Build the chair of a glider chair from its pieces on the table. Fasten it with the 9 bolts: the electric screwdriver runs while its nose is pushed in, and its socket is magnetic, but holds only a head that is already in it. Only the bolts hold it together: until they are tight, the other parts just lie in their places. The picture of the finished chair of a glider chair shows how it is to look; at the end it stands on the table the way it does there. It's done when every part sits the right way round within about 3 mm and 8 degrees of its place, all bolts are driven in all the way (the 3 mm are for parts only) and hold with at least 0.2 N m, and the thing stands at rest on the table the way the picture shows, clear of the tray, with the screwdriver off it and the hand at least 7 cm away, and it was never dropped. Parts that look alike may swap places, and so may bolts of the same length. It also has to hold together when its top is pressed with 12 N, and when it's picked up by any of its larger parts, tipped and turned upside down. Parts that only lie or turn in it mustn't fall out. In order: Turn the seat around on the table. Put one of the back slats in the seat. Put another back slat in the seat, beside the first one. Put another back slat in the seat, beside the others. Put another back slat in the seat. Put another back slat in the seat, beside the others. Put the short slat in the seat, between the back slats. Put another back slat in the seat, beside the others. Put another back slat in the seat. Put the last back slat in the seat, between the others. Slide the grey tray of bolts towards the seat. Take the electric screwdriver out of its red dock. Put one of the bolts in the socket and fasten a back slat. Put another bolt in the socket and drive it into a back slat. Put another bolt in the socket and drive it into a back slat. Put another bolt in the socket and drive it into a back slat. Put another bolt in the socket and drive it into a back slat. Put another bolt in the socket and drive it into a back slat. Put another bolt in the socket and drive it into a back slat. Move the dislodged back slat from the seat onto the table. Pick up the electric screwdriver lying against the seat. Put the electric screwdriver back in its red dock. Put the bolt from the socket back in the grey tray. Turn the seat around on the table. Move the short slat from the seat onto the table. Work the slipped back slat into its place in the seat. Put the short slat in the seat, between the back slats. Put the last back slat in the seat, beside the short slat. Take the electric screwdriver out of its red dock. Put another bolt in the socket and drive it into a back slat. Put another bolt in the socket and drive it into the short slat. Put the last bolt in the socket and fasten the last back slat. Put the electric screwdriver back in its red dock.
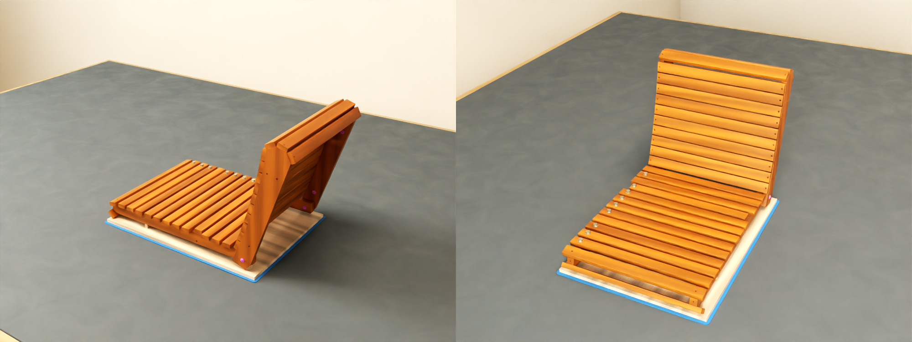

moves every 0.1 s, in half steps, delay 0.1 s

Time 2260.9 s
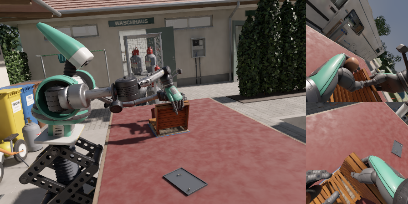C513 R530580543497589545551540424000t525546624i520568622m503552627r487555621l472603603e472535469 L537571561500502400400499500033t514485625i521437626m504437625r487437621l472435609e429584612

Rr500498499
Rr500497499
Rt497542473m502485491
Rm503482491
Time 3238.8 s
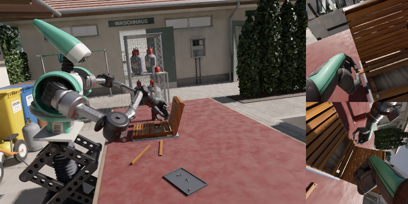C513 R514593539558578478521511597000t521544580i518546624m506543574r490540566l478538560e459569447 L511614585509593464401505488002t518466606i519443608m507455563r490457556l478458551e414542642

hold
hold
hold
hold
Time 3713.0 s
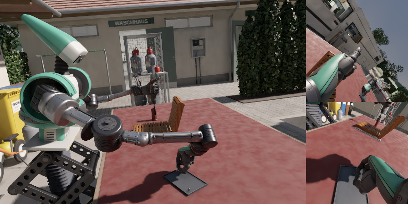C513 R519617434469595494481500598000t518540605i519553607m507545563r490543556l478542551e460560408 L499552561514495401401506486000t567406579i522454579m505459577r489461575l471455577e386574611

R500496500t501507496i501493495m500500501l500500501 L497498498
R499484502t502513492i502488492r500500501 L489498488501504496500
R497474505501502503500t503517489i504485489 L479498474499508490500
R491468518500506507500l501500500 L467498459497512483500
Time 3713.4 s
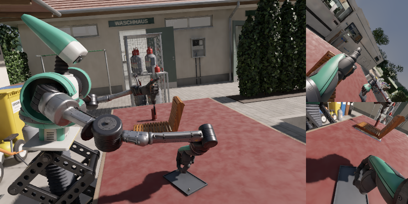C513 R519616434469595494481500598000t518540605i519553607m507545563r489543556l478542551e460560408 L499552560513495401401507487000t567406579i522454579m505459577r489461575l471455577e386574611

R485468533502512511500r500501499 L457498448495514478500
R479470551502516516500i504484489m500500499 L446498436496518473500
R474472562503522521500 L440496427495520471500
R470472571504524524500 L439496422495522468500e493548448
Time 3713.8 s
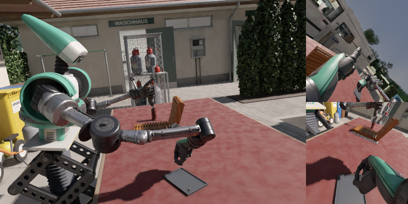C513 R516610441463593497488498599000t518541605i519553607m507545563r490543556l478542551e459560406 L490552551503491400402520496000t567406579i522454579m505459577r489461575l471455577e384583604

R469470573504526524500 L437496421493522467500
R468470575504526524500 L436496420493522467500
R468472575504526524500e488512490 L436496420493522467500e500536450
R470472576505526525500 L436494420495522468500
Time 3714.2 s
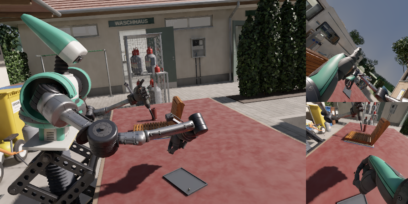C513 R509604456449585506506496600000t518541606i519553607m507545562r490543556l478542551e457564405 L477552535486487402409542508000t567406579i522455579m505459577r489461575l471455577e382593592

R469472573504526524500 L433494420495524468500r500500496
R469474573504526524500 L434496421495522468500
R471474567502524523500 L436496422495522468500
R472478561503522521500 L440496427495520468500e514518464
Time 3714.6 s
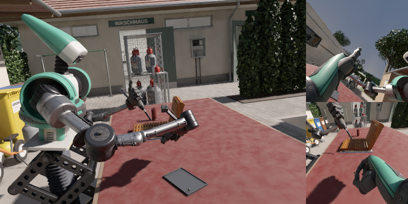C513 R502598473436574520526497596000t518541606i519553607m507545562r490543556l478542551e454567403 L462551517466488407425563519000t567406579i522455579m505459577r489462575l471455577e383600580

R476480556502520518500 L446496433495520471500
R477484550503518517500 L457502438498516475500
R480482545503516514500 L471506443497514479500
R483486537502514511500 L492516454498510484500
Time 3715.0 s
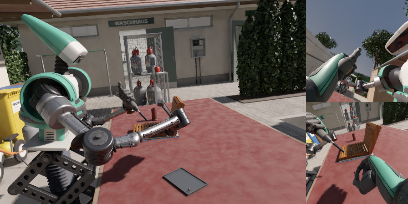C513 R498594483431567529538499593000t518541606i519553607m507545562r490543556l478542551e452569403 L452551505454491412439575524000t567406579i522455579m505459577r489462575l471455577e385602575

R486486532501512510500 L506520466499506490500
R489490524502508508500e498498496 L516520479
R491492521501506506500 L515516488m500499495
L510508495
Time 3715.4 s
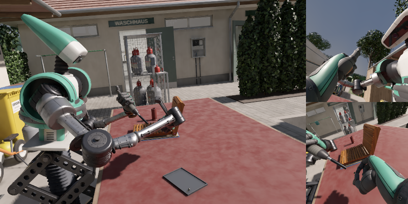C513 R495591490429561535545502589000t518541606i519553607m507545562r490543556l478542551e451570403 L452555498449493414445580526000t567406579i522455579m505459577r489462575l471455577e389604570

hold
hold
hold
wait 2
L500498500501500496500
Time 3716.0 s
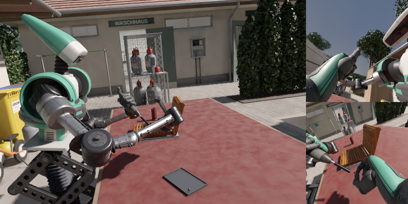C513 R494591491429560536546502589000t518541606i519553607m507545562r490543556l478542551e451570403 L453556497449493414445580526000t567406579i522455579m505459577r489462575l471455577e390604569

hold
hold
hold
Re498510506
hold
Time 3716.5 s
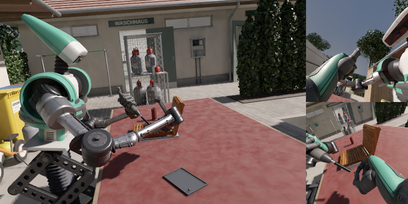C513 R494591491429560536546502589000t518541606i519553607m507545562r490543556l478542551e451570403 L453556497449494414446580526000t567406579i522455579m505459577r489462575l471455577e391604569

hold
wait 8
Rt502517489
hold
Ri504484488
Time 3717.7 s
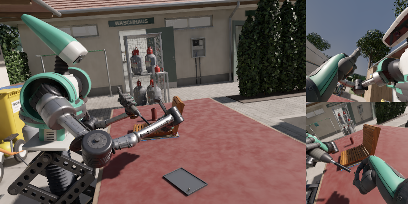C513 R494591491429560536546502589000t518541606i519553607m507545562r490543556l478542551e451571403 L453556497449494414446580526000t567406579i522455579m505459577r489462575l471455577e391604569

R500500500
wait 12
R497500501501502498500
R497500501507508497500
R496500499513512494500
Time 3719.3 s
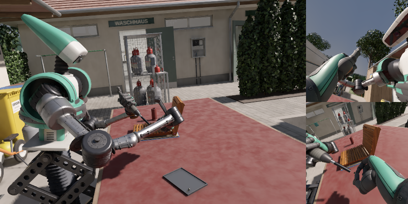C513 R494591491429561536547501588000t518541606i519553608m507545562r490543556l478542551e451571403 L453556497449494414446580526000t567406579i522455579m505459577r489462575l471455577e391604569

R497500498518516490500
R497498498519520489500
R497498498521522490500
R497500498522522488500
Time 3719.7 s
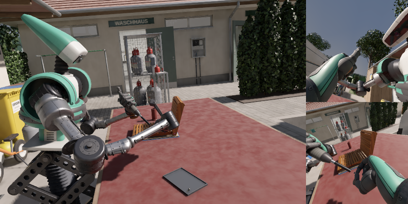C513 R494591492437560550555489583000t518541606i519553608m507545562r490543556l478542551e445574398 L453556497449494414446580526000t567406579i522455579m505459577r489462575l471455577e391604569

R496502499525522488500
R496500499525522488500
R496500499525524488500
R496500499525524488500
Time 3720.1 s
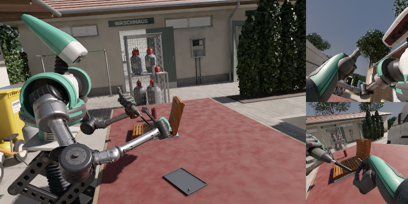C513 R494591492451555568565472570000t518541606i519553608m507545562r490543556l478542551e435578394 L453556497449494414446580526000t567406579i522455579m505459577r489462575l471455577e391604569

R494502501525524488500
R496500499525522488500
R496500499522522488500
R496500499522522488500
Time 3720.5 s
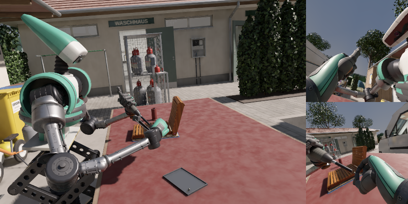C513 R494591493468546583572455553000t518541606i519553608m507545562r490543556l478542551e424583393 L453556497449494414446580526000t567406579i522455579m505459577r489462575l471455577e391604569

R496500502522520488500
R497500501521518490500
R497500501518518490500
R497500501514516493500
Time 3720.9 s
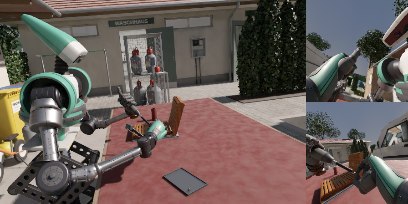C513 R494590493484535592574443535000t518541606i519553608m507545562r490543556l478542551e414591397 L453556497449494414446580526000t567406579i522455579m505459577r489462575l471455577e391604569

R497500501
hold
hold
R500500500
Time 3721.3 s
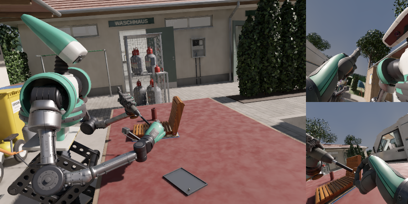C513 R494590493492530595574438526000t518541606i519553608m507545562r490543556l478542551e409594401 L453556497449494414446580526000t567406579i522455579m505459577r489462575l471455577e391604569

hold
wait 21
R500498500501498496500
R499496502499496490500
R499496502500492486500
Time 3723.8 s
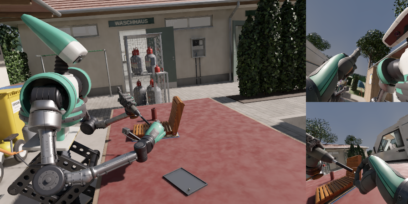C513 R494590493491530595573437527000t518541606i519553608m507545562r490543556l478542551e409595401 L453556497449494414446580526000t567406579i522455579m505459577r489462575l471455577e391604569

R500494500499492483500
R500494500500490478500e518504512
R499494502499486473500
R498494503499486473500
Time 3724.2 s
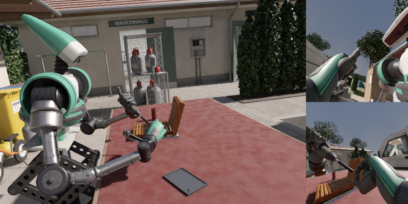C513 R494589493489532594562428531000t518541606i519553608m507545562r490543556l478542551e411596403 L453556497449494414446580526000t567406579i522455579m505459577r489462575l471455577e391604569

R496496502499490483500
R496496502
R494498501
R496496502
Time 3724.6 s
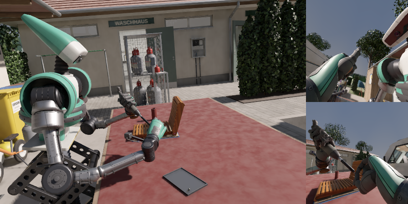C513 R494588494487533593553422535000t518541606i519553608m507545562r490543556l478542551e414596406 L453556497449494414446580526000t567406579i522455579m505459577r489462575l471455577e391604569

hold
R502496501
R502496501 Lr500500496
R503494502
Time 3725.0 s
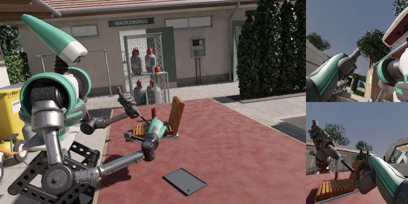C513 R493588494487533593553423535000t518541606i519553608m507545562r490543556l478542551e414596405 L453556497449494414446580526000t567406579i522455579m505459577r489462575l471455577e391604569

hold
R502496501499504504500 Ll500501499
R500500500501510517500 L498500499500502500500
R497502498502516530500
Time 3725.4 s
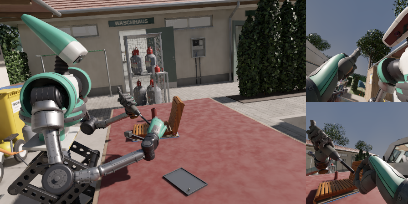C513 R494588494488533594555424534000t518541606i519553608m507545562r490543556l478542551e414596405 L453556497450494414447581526000t567406579i522455579m505459577r489462575l471456577e391604569

R494502498503518535500 Lr500500496l500501498
R494500498502516530500
R496502499501508517500
hold
